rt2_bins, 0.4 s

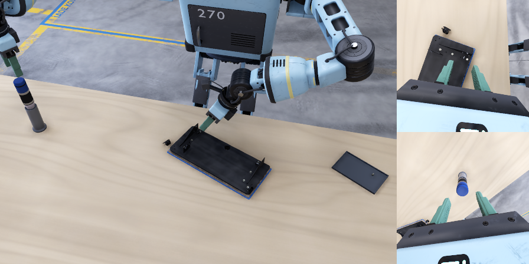R 476 -590 263, -1 1 -100, -56 -83 0, 60. L 394 1 82, -1 -48 -88, -96 25 -12, 44. Base. Camera 1260 165 959, -67 -15 -72, -22 97 1

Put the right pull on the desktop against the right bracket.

0 128 128 128 128 128 128 116 154 73 122 186 122 99 153 128 128 128
